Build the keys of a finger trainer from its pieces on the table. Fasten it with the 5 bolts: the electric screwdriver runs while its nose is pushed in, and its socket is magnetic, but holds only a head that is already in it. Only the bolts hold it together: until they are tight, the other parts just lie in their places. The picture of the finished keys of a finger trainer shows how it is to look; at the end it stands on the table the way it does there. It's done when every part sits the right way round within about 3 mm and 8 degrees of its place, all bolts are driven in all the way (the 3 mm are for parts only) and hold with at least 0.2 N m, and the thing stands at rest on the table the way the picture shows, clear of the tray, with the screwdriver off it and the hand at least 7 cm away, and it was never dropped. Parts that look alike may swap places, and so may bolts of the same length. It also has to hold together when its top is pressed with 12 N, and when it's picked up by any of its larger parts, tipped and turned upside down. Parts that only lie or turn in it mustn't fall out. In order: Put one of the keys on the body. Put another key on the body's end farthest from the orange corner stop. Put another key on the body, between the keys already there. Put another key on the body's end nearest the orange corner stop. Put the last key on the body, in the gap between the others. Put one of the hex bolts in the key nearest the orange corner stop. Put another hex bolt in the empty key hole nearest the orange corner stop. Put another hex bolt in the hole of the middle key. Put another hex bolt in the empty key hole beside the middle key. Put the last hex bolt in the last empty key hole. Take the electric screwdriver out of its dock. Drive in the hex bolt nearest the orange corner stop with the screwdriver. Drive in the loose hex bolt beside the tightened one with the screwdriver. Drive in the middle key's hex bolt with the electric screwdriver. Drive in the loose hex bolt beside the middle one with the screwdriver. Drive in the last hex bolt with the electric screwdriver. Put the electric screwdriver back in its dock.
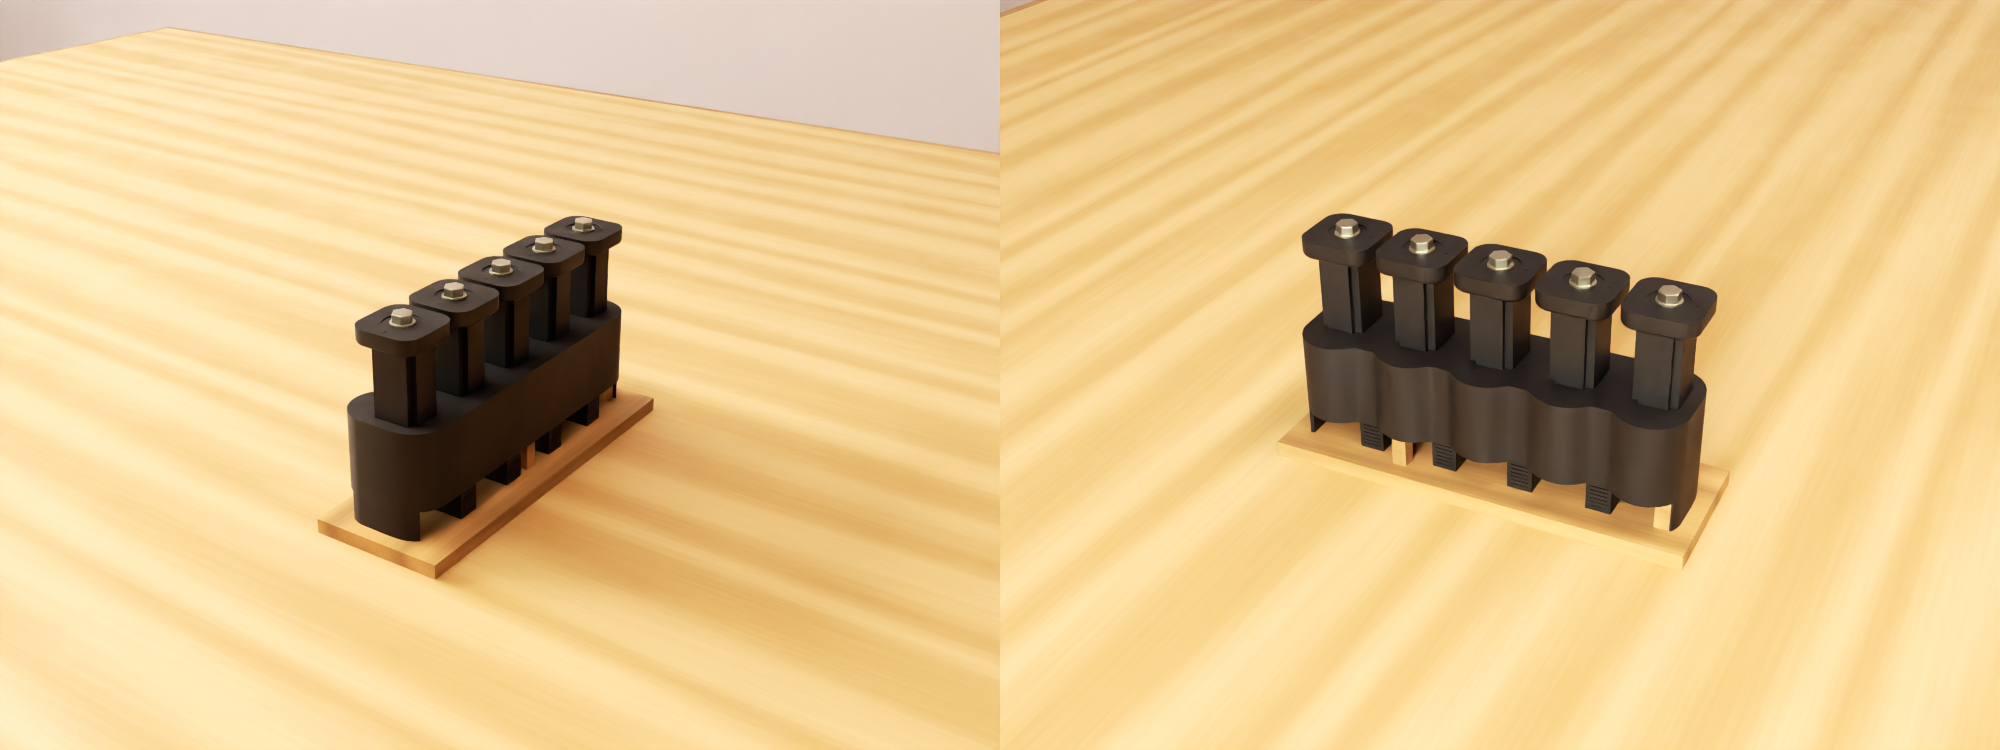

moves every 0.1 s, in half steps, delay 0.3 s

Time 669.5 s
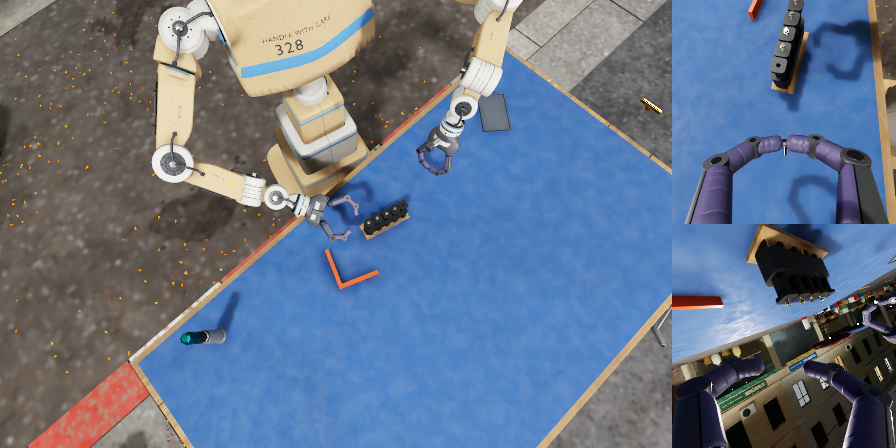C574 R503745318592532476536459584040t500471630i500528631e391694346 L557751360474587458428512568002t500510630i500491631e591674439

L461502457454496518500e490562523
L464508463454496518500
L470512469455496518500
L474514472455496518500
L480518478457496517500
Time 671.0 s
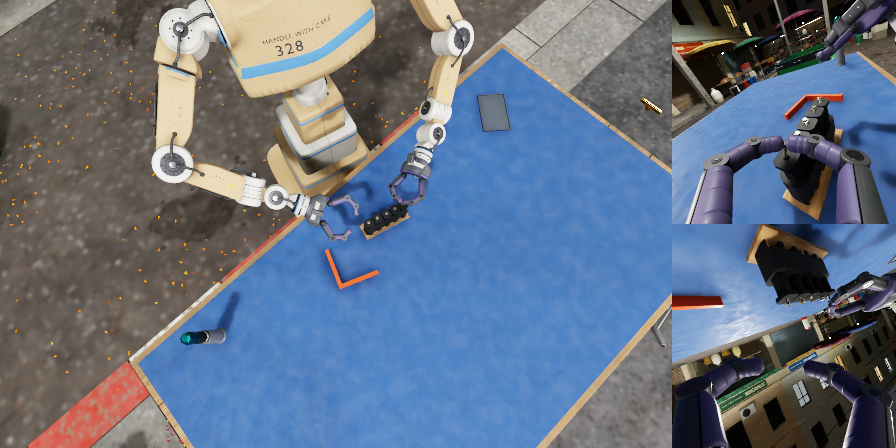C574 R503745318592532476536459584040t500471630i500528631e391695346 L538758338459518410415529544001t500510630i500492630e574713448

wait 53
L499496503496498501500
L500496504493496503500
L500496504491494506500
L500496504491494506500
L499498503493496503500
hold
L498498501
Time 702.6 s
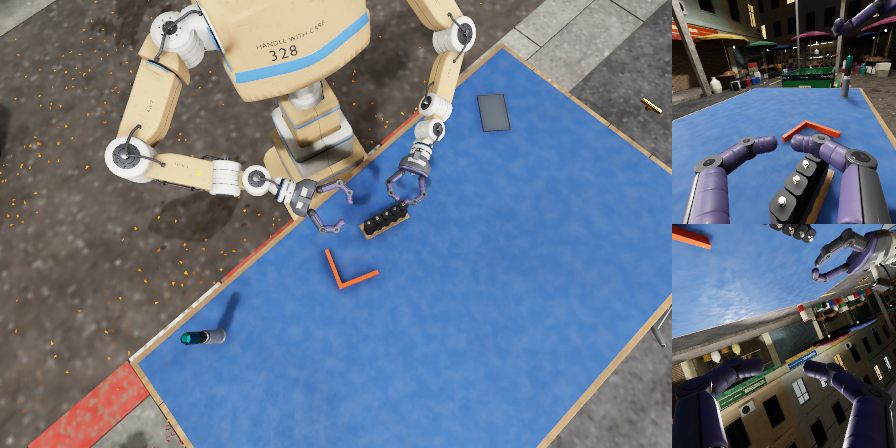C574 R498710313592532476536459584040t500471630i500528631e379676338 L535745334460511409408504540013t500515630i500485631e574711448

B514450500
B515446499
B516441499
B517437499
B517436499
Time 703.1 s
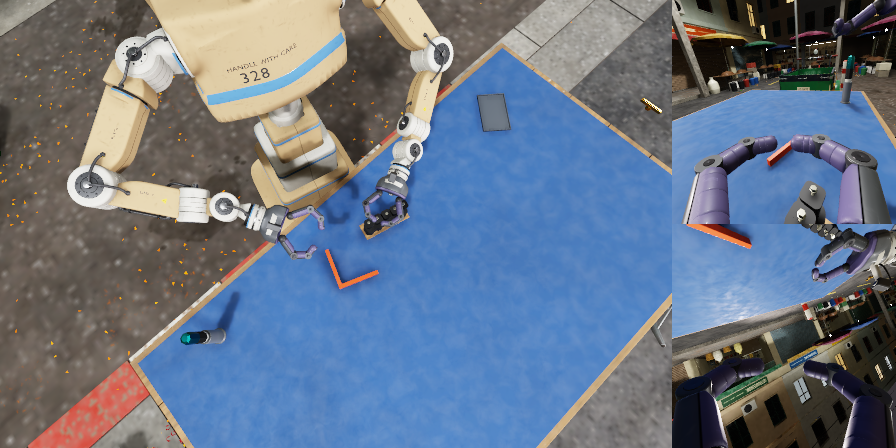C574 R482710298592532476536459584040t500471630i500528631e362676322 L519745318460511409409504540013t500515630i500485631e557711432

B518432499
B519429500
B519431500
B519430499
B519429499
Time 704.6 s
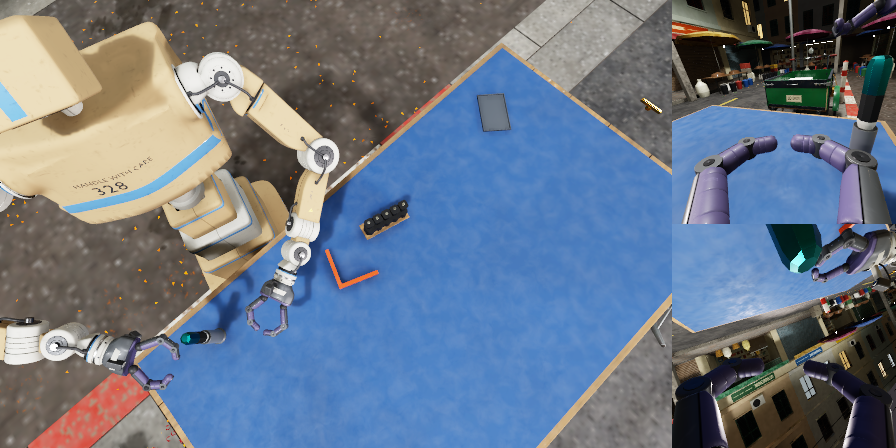C574 R399710222591532475537459583040t500471630i500528631e282676249 L436745242460511409409504541013t500515630i500485631e478711358

B506476500
B505483500
B503490500
hold
hold
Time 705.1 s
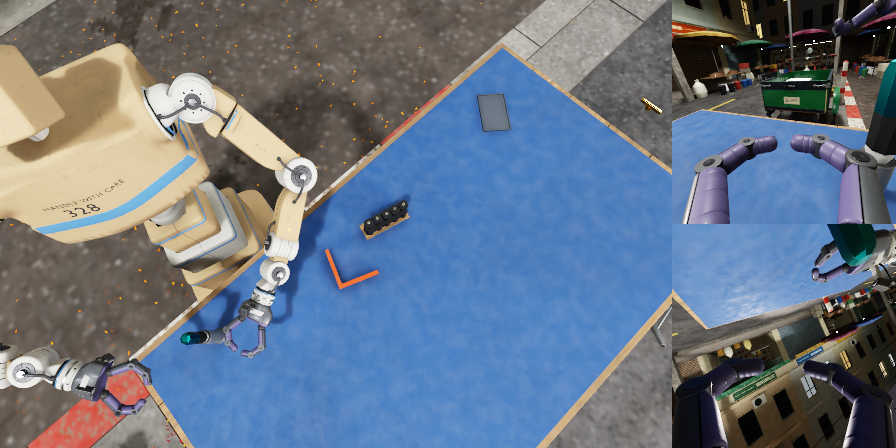C574 R386710211591532475537459583040t500471630i500528631e268676236 L423745230460511409409504541013t500515630i500485631e465711345

hold
hold
hold
hold
hold
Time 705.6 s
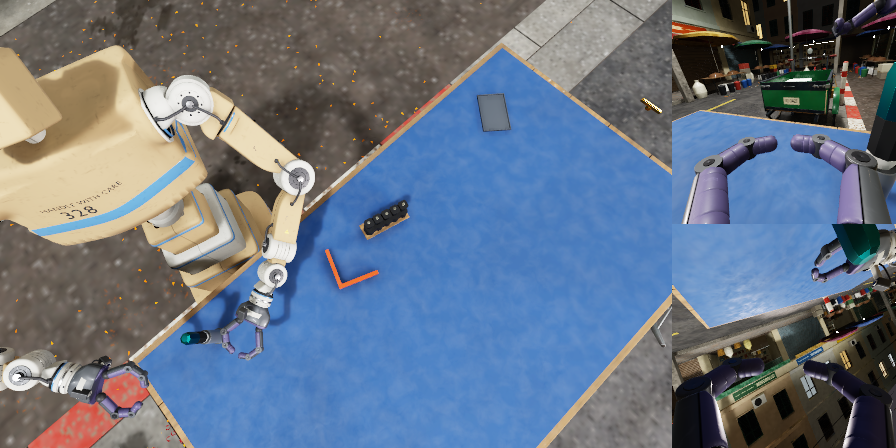C574 R385710210591532475537459583040t500471630i500528631e266676234 L422745230460511409409504541013t500515630i500485631e463711343

hold
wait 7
L500496506
L503496514
L510494524
L512492536
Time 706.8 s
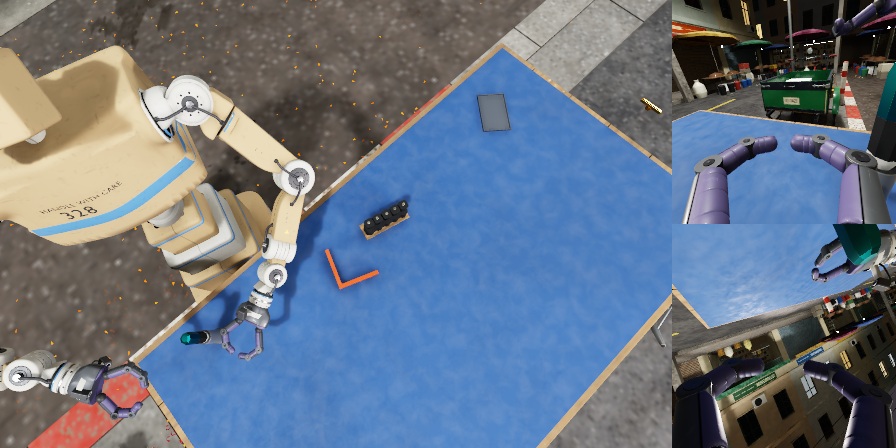C574 R385710210591532475537459583040t500471630i500528631e266676234 L422745229460511409409504541013t500515630i500485631e463711343

L518492545
L518490546
L516492541
L511494528
L507494517
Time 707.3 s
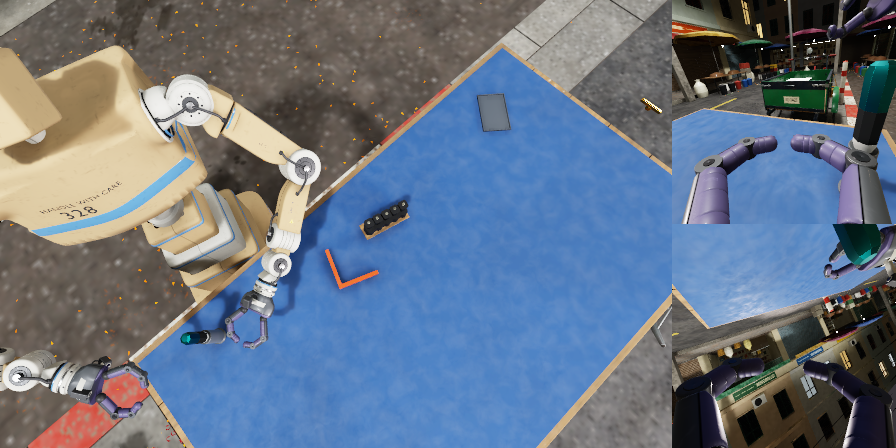C574 R385710210591532475537459583040t500471630i500528631e266676234 L426744238460511409409504541013t500515630i500485631e466710350

L501496508
hold
hold
hold
hold
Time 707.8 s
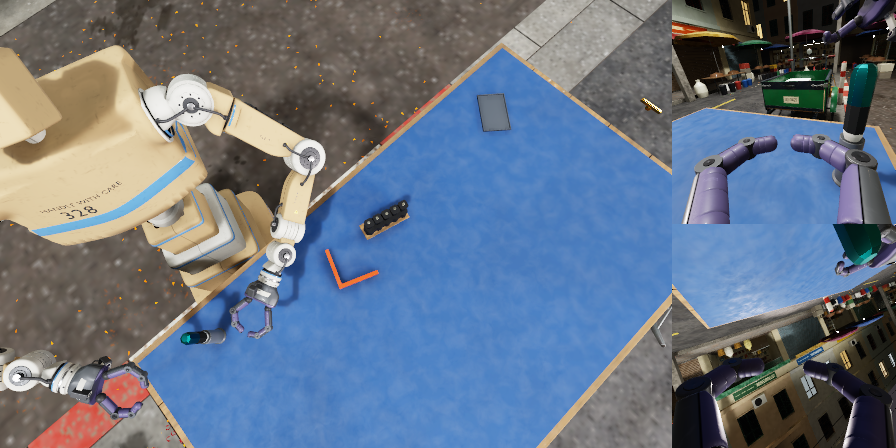C574 R385710210591532475537459583040t500471630i500528631e266676234 L428743243460511409409504541013t500515630i500485631e469709356

hold
Lt500501501i500499501
Lt500509509i500491508
Lt500528517i500471517
Lt500545516i500453516
Lt500548507i500455508
hold
Lt500517497i500482497
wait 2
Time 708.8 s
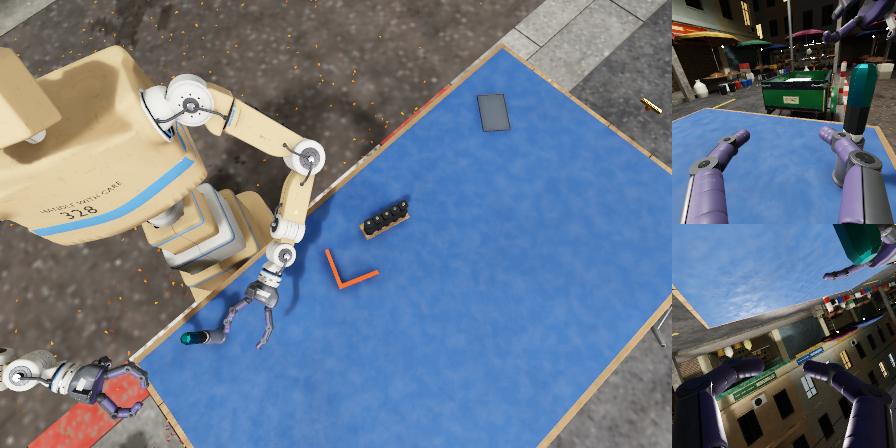C574 R385710210591532475537459583040t500471630i500528631e266676234 L428743243460511409409504541097t500558649i500444649e469709356

hold
hold
hold
hold
hold
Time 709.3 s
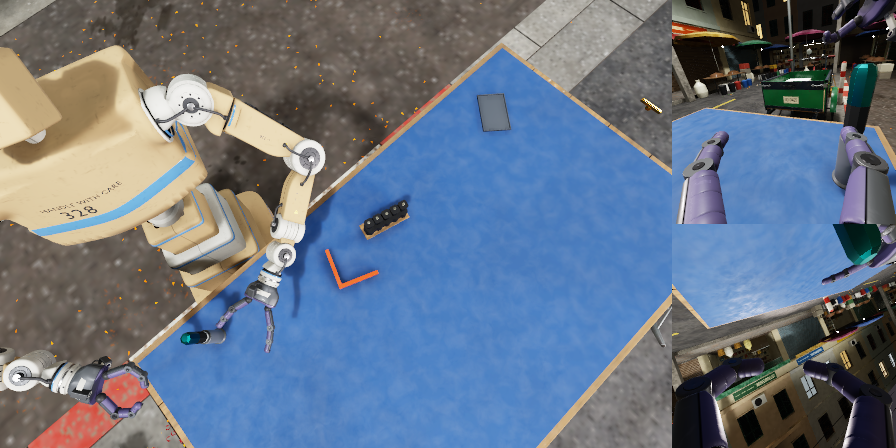C574 R385710210591532475537459583040t500471630i500528631e266676234 L428743243460511409409504541126t500575646i500426647e469709356

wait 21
Lt500496500i500504500
L500496504500502494500t500494502i500508503
L500492504499502486500t500485504i500522505
L498488507498504473500t500477505i500535505
L495484509497508460500t500473503i500541502
L491480510495512448500i500529499
L488476509495516438500t500486498i500520496e526454485
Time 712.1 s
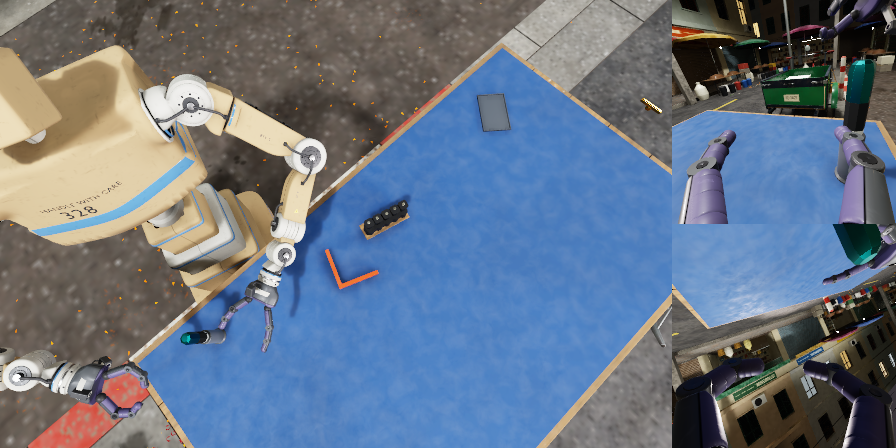C574 R385710210591532475537459583040t500471630i500528631e266676234 L428742243460514410410511542109t500565649i500439650e470708356

L486472508495518433500t500508495i500481495
L483468505496520435500t500505496i500485496
L477466503496524435500t500511497i500476498
L473466502496526437500t500499499i500493499
L470462501496530437500t500499499i500496499
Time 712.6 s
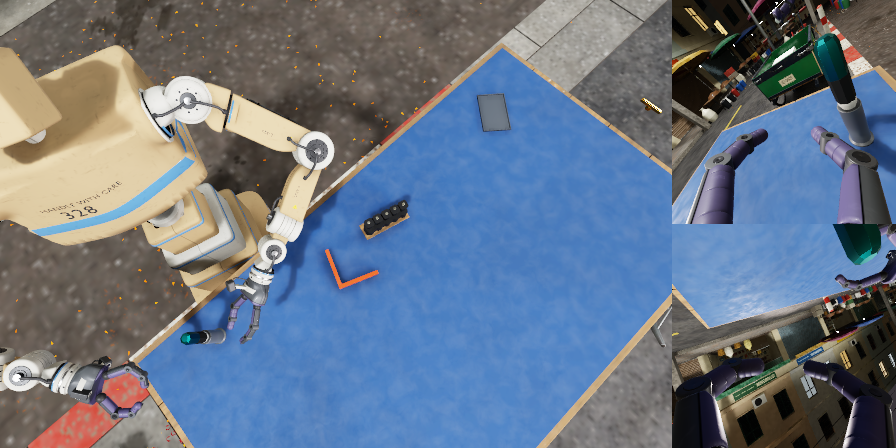C574 R385710210591532475537459583040t500471630i500528631e266676234 L425737245460531414435556551061t500544648i500467649e476698354

L470460499497532439500t500496500i500503500e505442447
L469460497498532441500t500495500i500504500
L468458495499534442500t500495500i500507500
L467460498499538444500t500487499i500519498
L465462499499540444500t500477496i500533492
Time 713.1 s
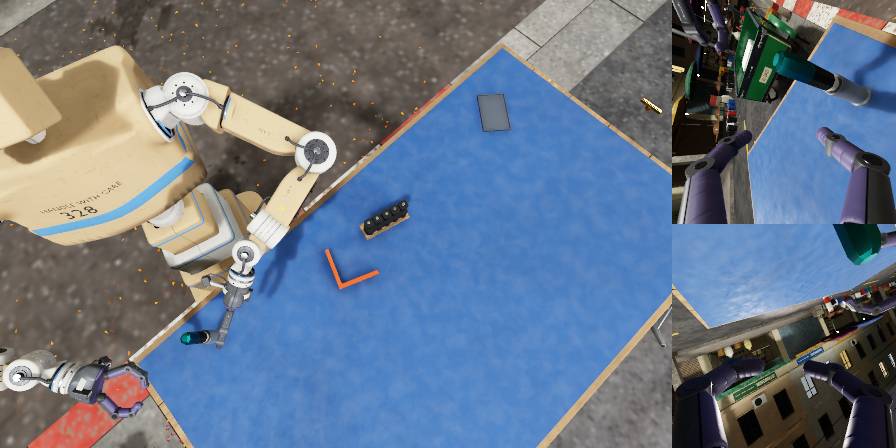C574 R385710210591532475537459583040t500471630i500528631e266676234 L418729245463551422492582557074t500546646i500455647e479685345

L467462498499542444500t500499500i500499500e468422431
Re504500499 L468464495503542447500t500507501
L468466495503546447500
L468468495502546452500
L470478499503548454500
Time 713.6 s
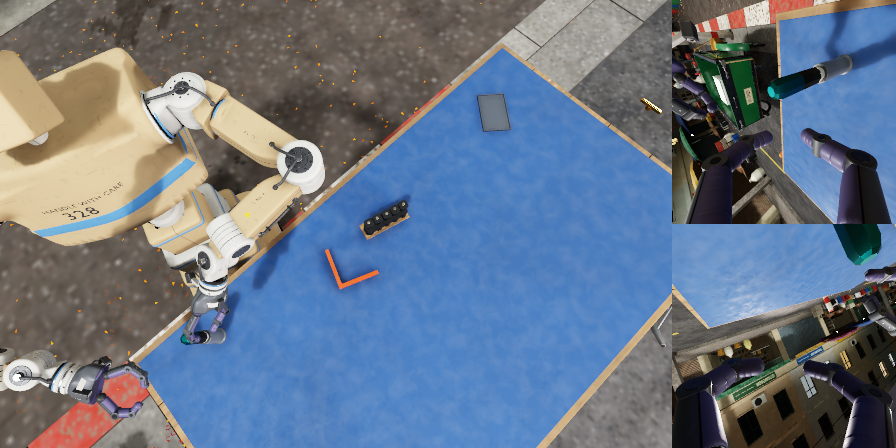C574 R385710210591532475537459583040t500471630i500528631e266676234 L411721245467566433548573548032t500527644i500479643e475667328

L471476498504550455500
L474480500504554455500
L476486499505554457500
L480494499506554461500
L484498498508554465500
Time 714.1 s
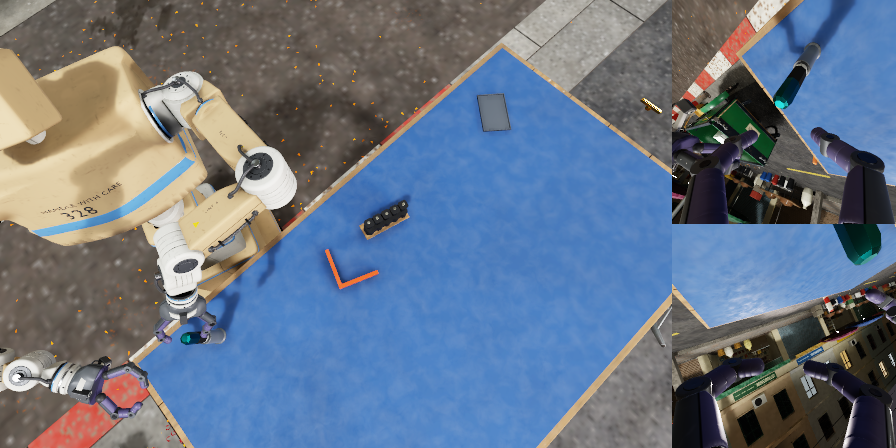C574 R385710210591532475537459583040t500471630i500528631e266676234 L402714243475582449593536512061t500539646i500461647e462649315

L487506499506546472500
L491510499504538477500
L496512500503524486500
L498510501501514491500
L500506504500506496500
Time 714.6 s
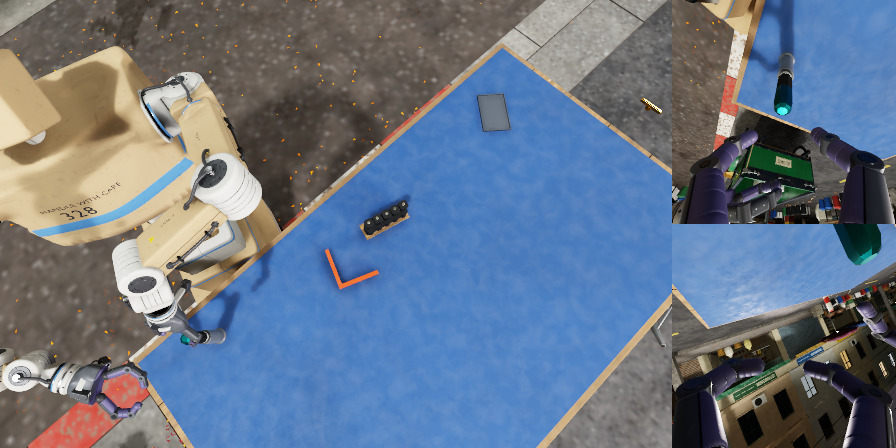C574 R385710209591532475537459583040t500471630i500528631e266676234 L398714243482591463595507470061t500539646i500461647e447640307

hold
hold
hold
hold
hold
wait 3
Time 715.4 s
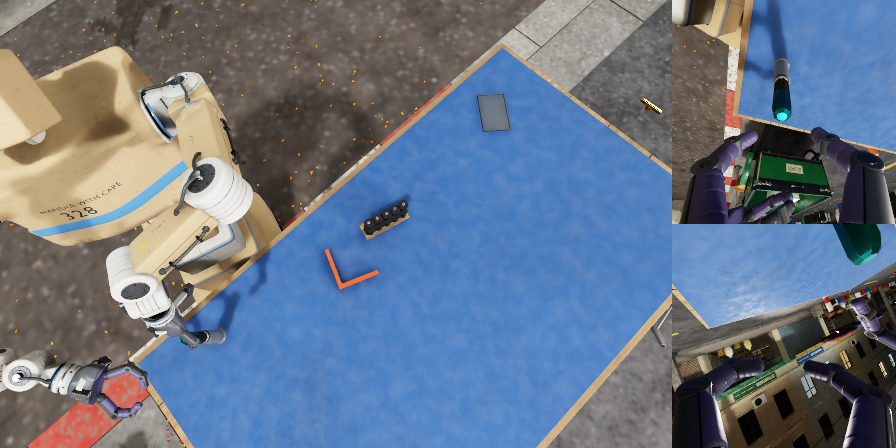C574 R385710210591532475537459583040t500471630i500528631e266675234 L397716242485593467591500458061t500539646i500461647e443640305

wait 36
L501504504
L499514503
L499526503500498500500
L499536503
L499546503498498501500
L498552501498498501500
L498552501500498500500
L499552503500498500500e492530490
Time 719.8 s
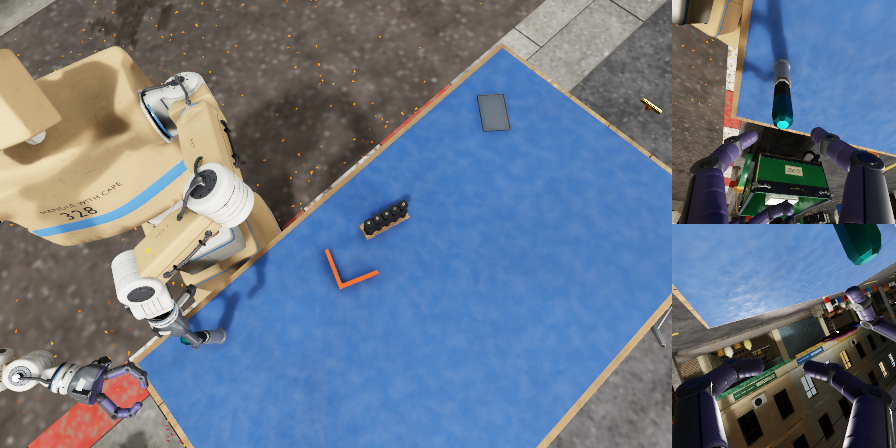C574 R385710210591532475537459583040t500471630i500528631e266675234 L397722242485593467591500459061t500539646i500461647e443643304

L499550503498498501500
L500546504
L501534502
L501526502
L501516504
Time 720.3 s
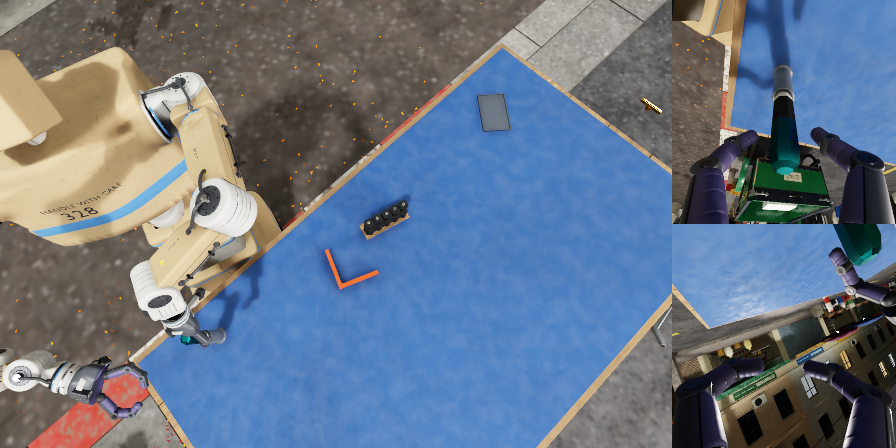C574 R385710210591532475537459583040t500471630i500528631e266676234 L396736242486593467592500460061t500539646i500461647e442652301

L501508504
hold
hold
Lt500495500i500505500
hold
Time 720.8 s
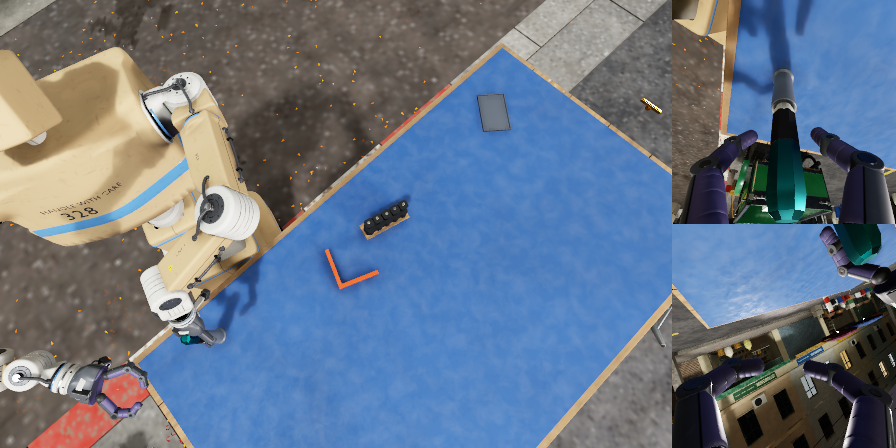C574 R385710210591532475537459583040t500471630i500528631e266676234 L396744242486593466592500460061t500539646i500461647e442657301

Lt500495500i500505500
Lt500495500i500505500
Lt500495500i500505500
Lt500495500i500505500
Lt500495500i500505500
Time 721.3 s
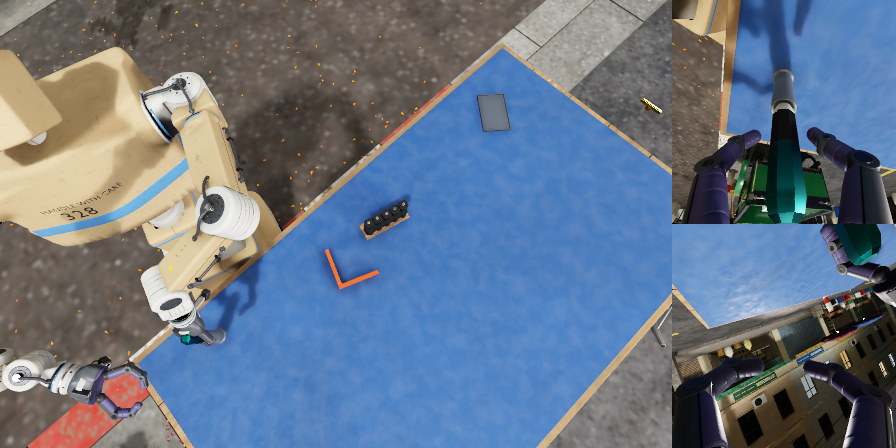C574 R385710210591532475537459583040t500471630i500528631e266676234 L396744242486593466592500460053t500535646i500465647e442657301

Lt500495500i500505500
Lt500495500i500505500
Lt500495500i500505500
Lt500495500i500505500
Lt500495500i500505500
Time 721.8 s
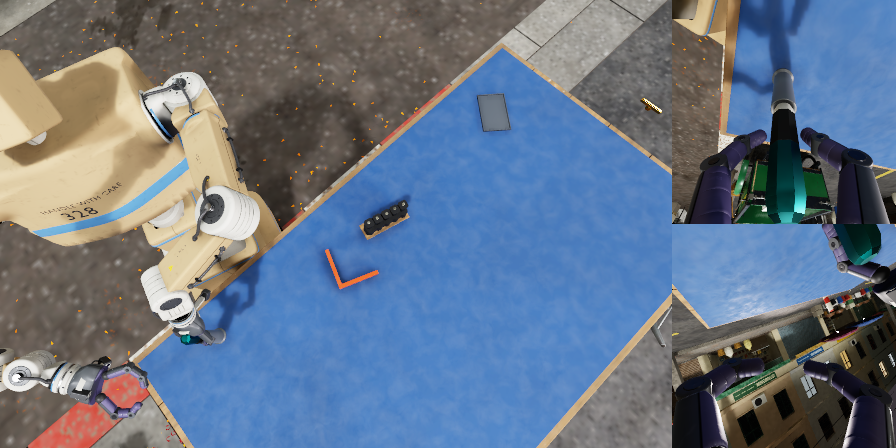C574 R385710210591532475537459583040t500471630i500528631e266676234 L396744241486593466592500461037t500527646i500473647e442657301

Lt500495500i500505500
Lt500500499i500502500
Lt500490496i500515495
Lt500480491i500529487
Lt500472487i500538479
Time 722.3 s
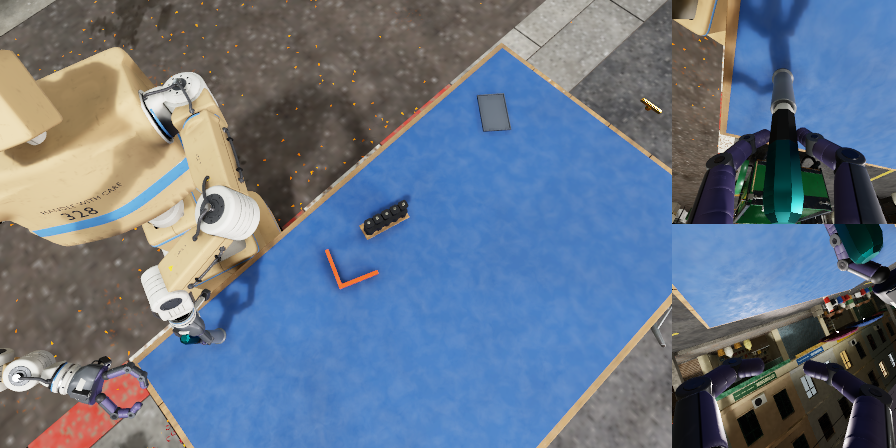C574 R385710210591532475537459583040t500471630i500528631e266676234 L396744241486593466592500461027t500521647i500478647e442657301

hold
hold
hold
hold
hold
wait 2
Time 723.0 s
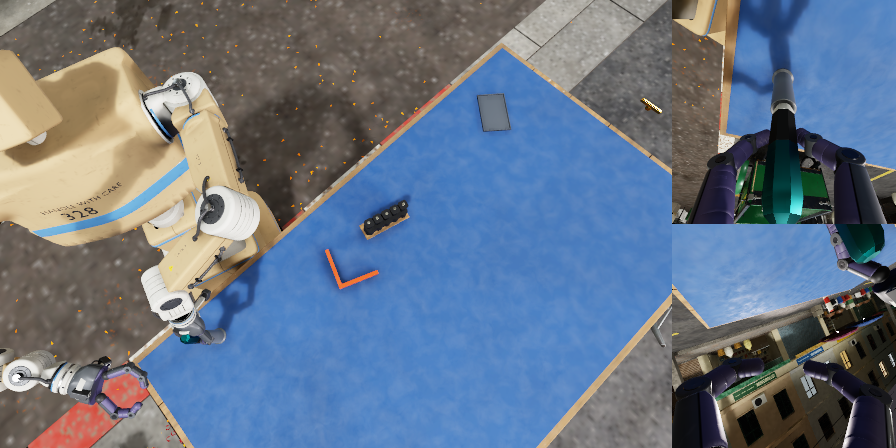C574 R385710210591532475537459583040t500471630i500528631e266676234 L396744241486593466592500460023t500519645i500480646e442657301

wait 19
Lt500475488
hold
hold
hold
hold
hold
hold
L501494504
L501492504
L499484503
L499476503
L500464504
L502452506
L503442503
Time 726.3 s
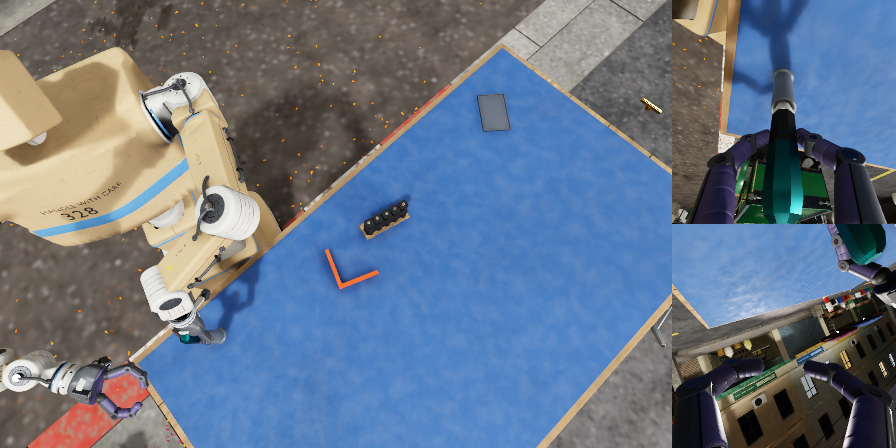C574 R385710210591532475537459583040t500471630i500528631e266676234 L396743241486593466592500461023t500519645i500480646e442657301

L504432500i500538479
L502426499
L501426502
L501430502
L501434502503498501500e488460507
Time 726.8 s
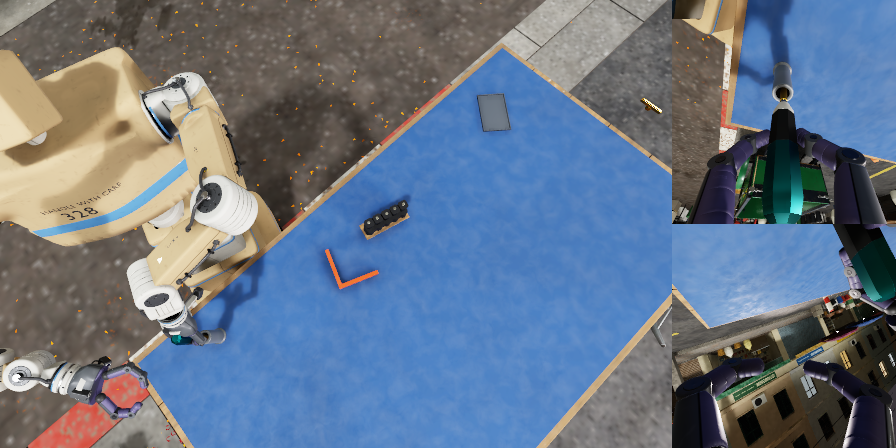C574 R385710210591532475537459583040t500471630i500528631e266676234 L397730241486593466592500461023t500519645i500480646e443649302

L502446499
L504460499503500501500
L503470501503502501500
L501480502503500501500
L501488504
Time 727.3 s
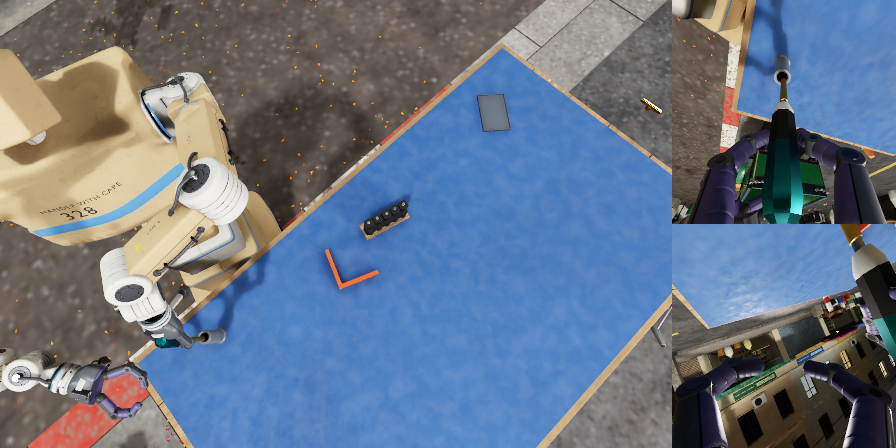C574 R385710210591532475537459583040t500471630i500528631e266675234 L397715241486593467592501461023t500519645i500480646e442638305

hold
hold
hold
hold
hold
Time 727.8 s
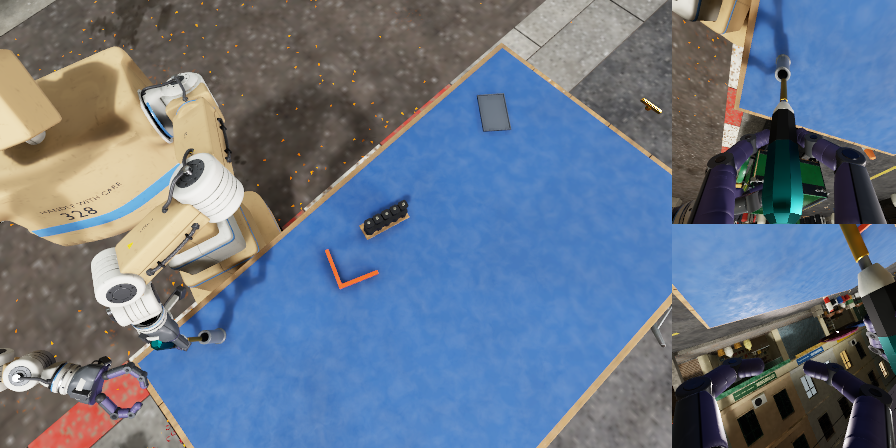C574 R385710210591532475537459583040t500471630i500528631e266676234 L397710240485594469592502461023t500519645i500480646e441636305

hold
B500501500
Lt500475489 B498506500
B496515500
B493524500
B490533500
B488541500
B487549500
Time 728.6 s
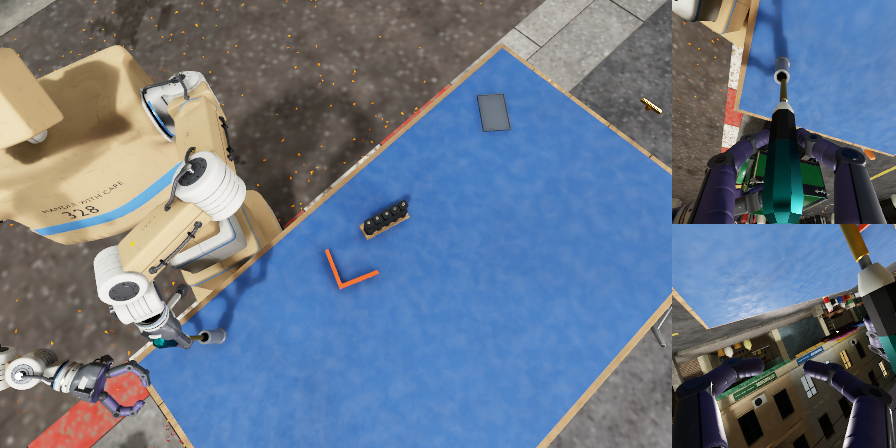C574 R387710211591532475537459583040t500471630i500528631e269675236 L399710242485594469592502461023t500519645i500480646e443636308

B485554501
B483560501
B482563500
B482565500
B482566500
